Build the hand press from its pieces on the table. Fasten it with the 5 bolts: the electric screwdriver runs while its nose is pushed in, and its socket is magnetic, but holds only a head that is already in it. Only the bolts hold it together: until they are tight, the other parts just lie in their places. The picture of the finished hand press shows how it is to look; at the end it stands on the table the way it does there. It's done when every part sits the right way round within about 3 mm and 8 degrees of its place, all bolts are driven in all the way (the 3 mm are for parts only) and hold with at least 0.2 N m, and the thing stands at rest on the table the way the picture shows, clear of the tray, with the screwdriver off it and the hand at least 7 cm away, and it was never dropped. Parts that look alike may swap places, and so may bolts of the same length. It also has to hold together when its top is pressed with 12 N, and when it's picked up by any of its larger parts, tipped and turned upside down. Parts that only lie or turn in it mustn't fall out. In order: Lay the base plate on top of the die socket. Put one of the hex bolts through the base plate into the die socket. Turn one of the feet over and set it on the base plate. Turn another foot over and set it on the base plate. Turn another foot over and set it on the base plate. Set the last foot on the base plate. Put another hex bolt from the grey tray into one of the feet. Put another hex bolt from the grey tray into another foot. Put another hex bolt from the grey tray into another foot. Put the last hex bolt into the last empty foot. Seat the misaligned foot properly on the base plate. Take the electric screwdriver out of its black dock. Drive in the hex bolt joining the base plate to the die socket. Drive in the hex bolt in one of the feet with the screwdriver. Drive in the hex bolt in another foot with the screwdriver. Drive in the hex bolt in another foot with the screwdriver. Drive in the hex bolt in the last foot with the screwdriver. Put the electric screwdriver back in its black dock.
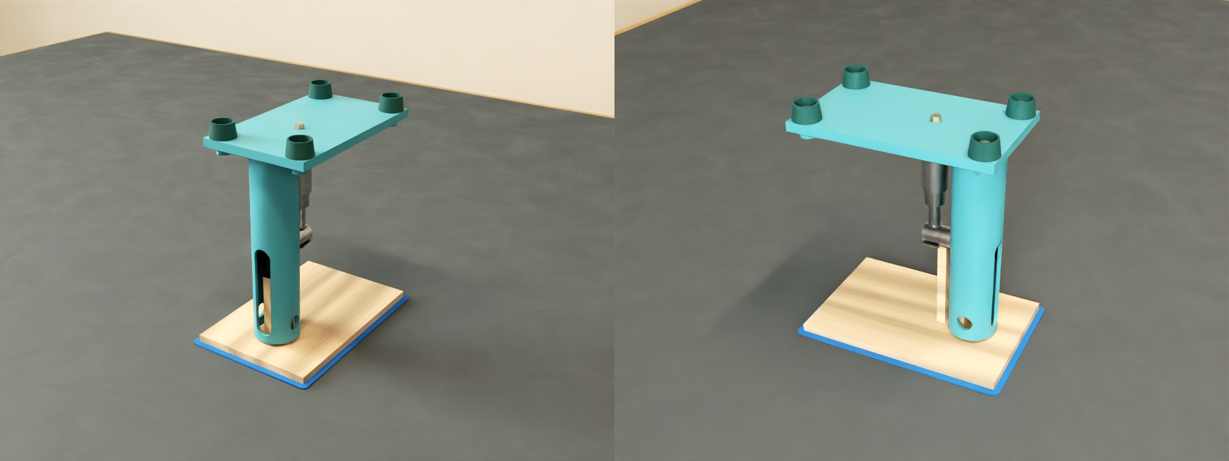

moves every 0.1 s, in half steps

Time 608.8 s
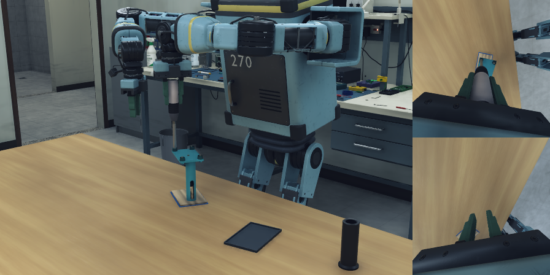C516 R438608707500600500526500597024e426534781 L474590668501600500597500526032e533536619

hold
hold
hold
hold
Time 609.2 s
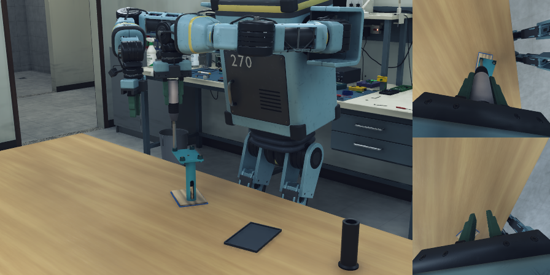C516 R438608707500600500526500597024e426534781 L474590668501600500597500526032e533536619

hold
hold
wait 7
L500506497
L500498497
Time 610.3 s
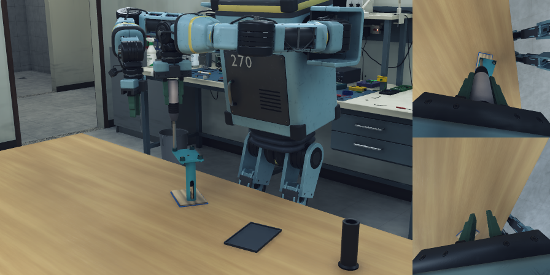C516 R438608707500600500526500597024e426534781 L474590668501600500597500526032e533536619

L500490497
L500478500
L503464500
L512460501
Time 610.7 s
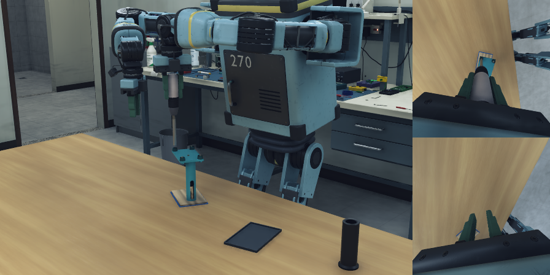C516 R438608707500600500526500597024e426534781 L474584667501600500597500526032e533534619

L525472504
L544486506
L558498507
L554506506
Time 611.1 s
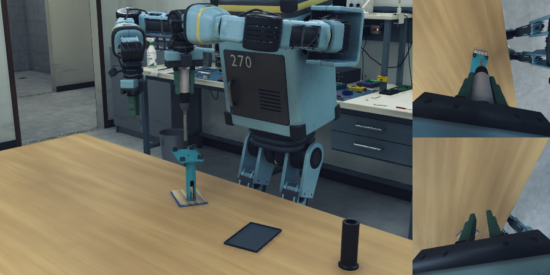C516 R438608707500600500526500597024e426534781 L484582669500600499597500526032e537532615

L539508505
L520504503
L507500500
hold
hold
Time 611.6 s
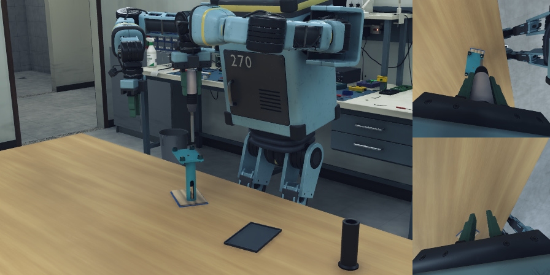C516 R438608707500600500526500597024e426534781 L488583669501600500597499526032e539533612

hold
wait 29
L499500502
L498504506
L497508510
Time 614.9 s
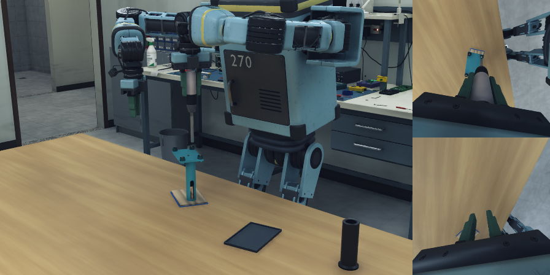C516 R438608707500600500526500597024e426534781 L488584670501600500597499526032e539533613

L497510510
L497510508
L498510506
L499510502
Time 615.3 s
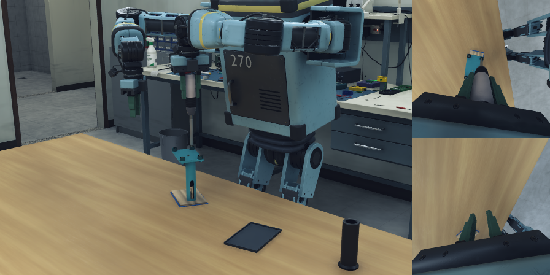C516 R438608707500600500526500597024e426534781 L487587671501600499597499526032e538534614

L500506500
L500502500
L502502501
hold
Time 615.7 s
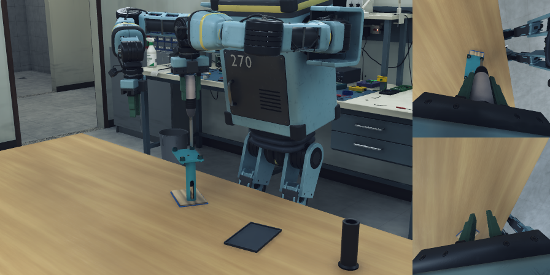C516 R438608707500600500526500597024e426534781 L487587671500600499597500526032e538535614

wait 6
L500500500
hold
hold
L500500500
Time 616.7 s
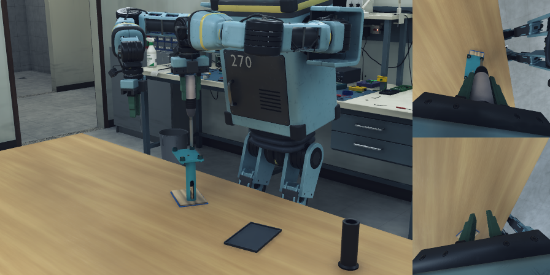C516 R438609707500600500526500597024e426535780 L487587671500600499597500526032e538535614

L498500499
hold
hold
L498500499
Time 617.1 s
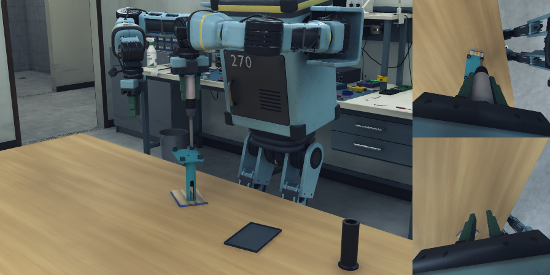C516 R438608707500600500526500597024e426534781 L487587671501600500597499526032e538535614

hold
L498500499500502500500
L498500499499516502500
L498502499499530502500
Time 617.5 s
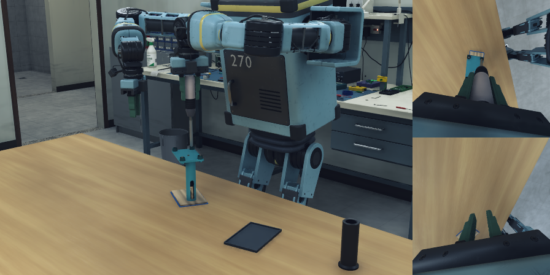C516 R438608707500600500526500597024e426534781 L487587671501600500598499521032e538535614

L500500500500536500500
L500500500500538500500
L500500500499538502500
L498498499499536502500
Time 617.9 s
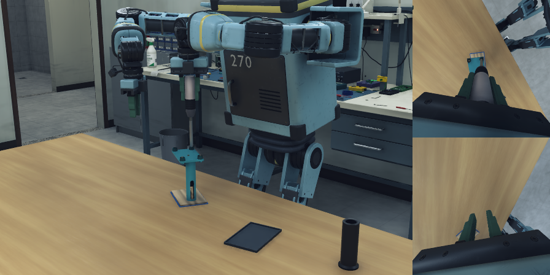C516 R438608707500600500526500597024e426535781 L487588671500600499599500490032e538536614

L500498500500536500500
L500498500500538500500
L500498500500536500500
L500498500500530500500
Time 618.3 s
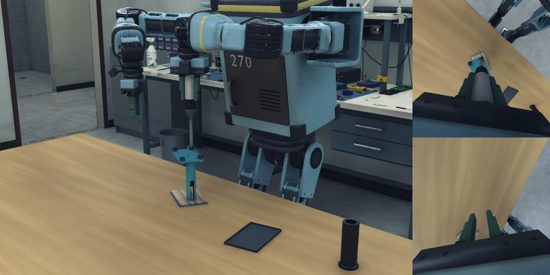C516 R438608707500600500526500597024e426534781 L487588671500600499593500464032e538537614

L500500500500502500500
L502500501500476500500
L503500502500464500500
L502500501500462500500e502492501
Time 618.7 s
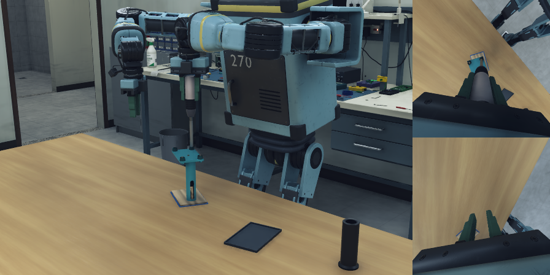C516 R438608707500600500526500597024e426534781 L487588671500600499598500479032e538537614

L502500501500464500500
L502500501500462500500
L503500502500462500500
L503500502501464498500
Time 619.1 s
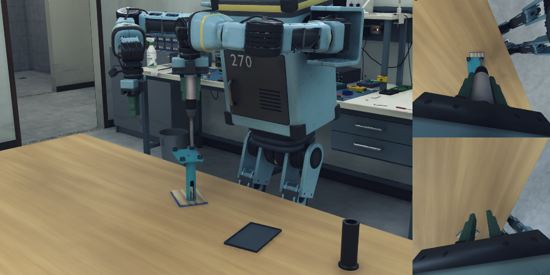C516 R438609707500600500526500597024e426534780 L487588672500600499600500507032e538536614

L503500500501464498500
L501500498500466500500
L500498500500480500500
L498498499
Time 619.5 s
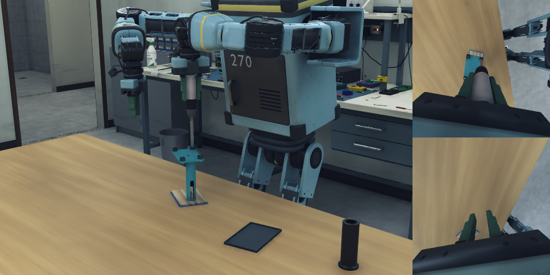C516 R438609707500600500526500597024e426534780 L487588672501600500596499526032e538536614

hold
hold
hold
L500500500
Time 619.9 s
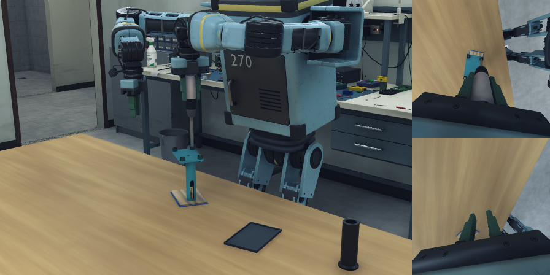C516 R438608707500600500526500597024e426534780 L487588671501600500596499526032e538536614

hold
L499502502
hold
hold
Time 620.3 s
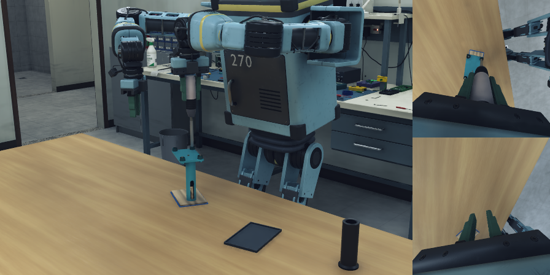C516 R438608707500600500526500597024e426534780 L487588671501600499596499526032e538536614

L500502500
hold
hold
hold
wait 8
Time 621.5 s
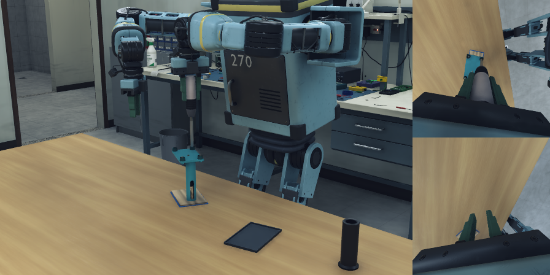C516 R438608707500600500526500597024e426534780 L487588671501600499597499526032e538536614

hold
hold
hold
hold
hold
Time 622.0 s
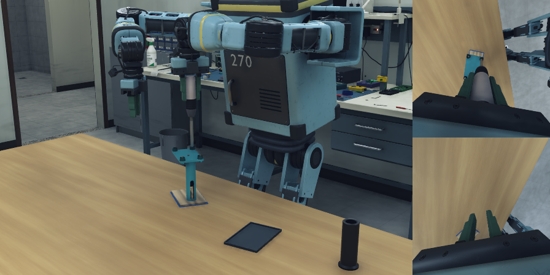C516 R438608707500600500526500597024e426534780 L487588671501600499597499526032e538536614

hold
L496500502
L493500502
L497500500
L502500497
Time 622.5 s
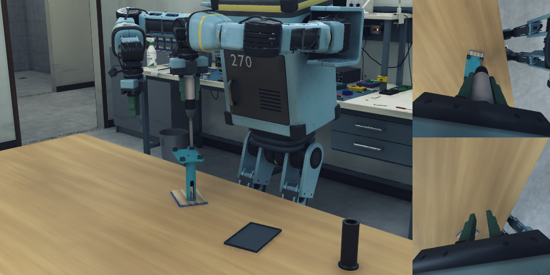C516 R438608707500600500526500597024e426534780 L487588672502600499597499526032e537536615

L505500494
L505500494
L503500500
L500500503
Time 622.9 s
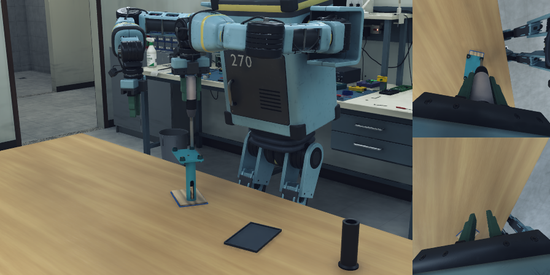C516 R438608707500600500526500597024e426534781 L487588671500600500597500526032e538536613

L500500507
L498500506
L499500502
L498500496
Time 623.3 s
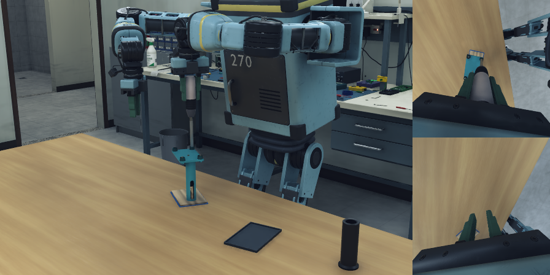C516 R438608707500600500526500597024e426534780 L487588672501600499597499526032e537536614

L498500493
hold
L501498498
L504498501
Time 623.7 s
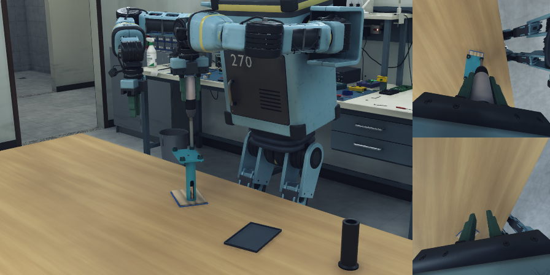C516 R438608707500600500526500597024e426534780 L487588671501600500597499526032e538536614

L506498502
hold
L500500500
L497500500
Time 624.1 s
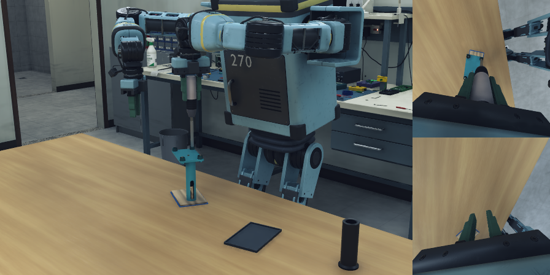C516 R438608707500600500526500597024e426534780 L488588671500600500597500526032e538536614

L497500500
hold
hold
hold
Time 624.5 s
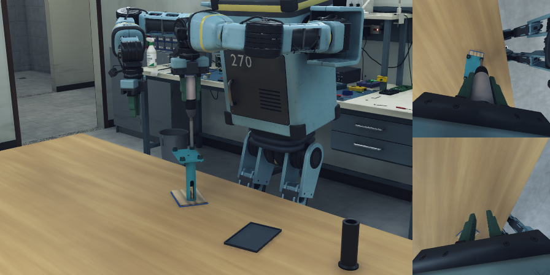C516 R438608707500600500526500597024e426534780 L487588671501600500596499526032e538536614

hold
hold
hold
hold
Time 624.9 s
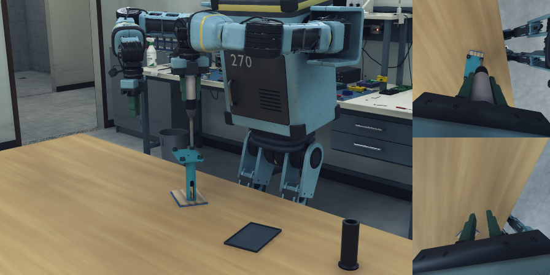C516 R438608707500600500526500597024e426534780 L487588672501600500597499526032e538536614

hold
hold
hold
hold
hold
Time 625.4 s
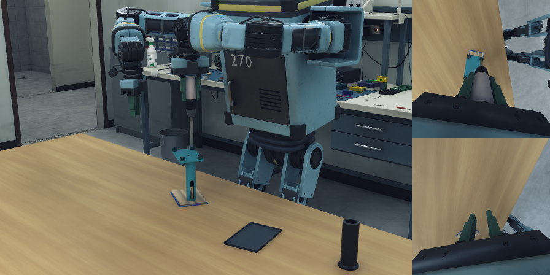C516 R438608707500600500526500597024e426534780 L487588672501600500597499526032e538536614

L500502500
L500508500
L500510500
hold
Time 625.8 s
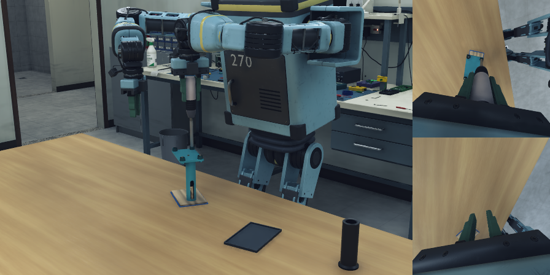C516 R438608707500600500526500597024e426534780 L487589672501600500597499526032e538536614

hold
hold
hold
L501508498
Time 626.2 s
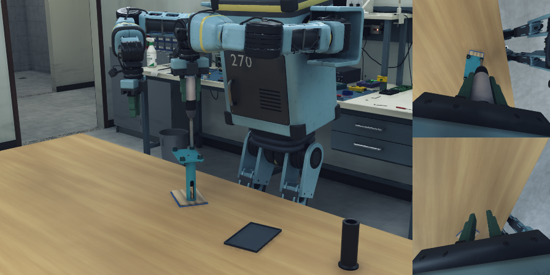C516 R438609707500600500526500597024e426534780 L487589672501600500597499526032e538536614

hold
hold
L500506500
hold
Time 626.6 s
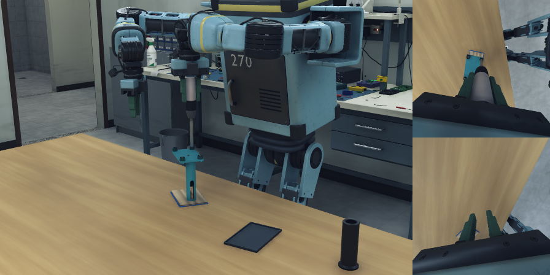C516 R438609707500600500526500597024e426534780 L487589671501600500596499526032e538537614

L500508500
hold
hold
hold
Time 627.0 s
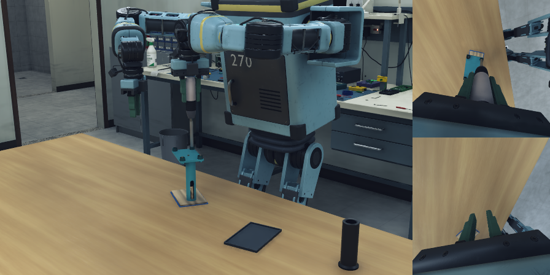C516 R438608707500600500526500597024e426534780 L487589672501600500596499526032e538537614

hold
L500508500
hold
hold
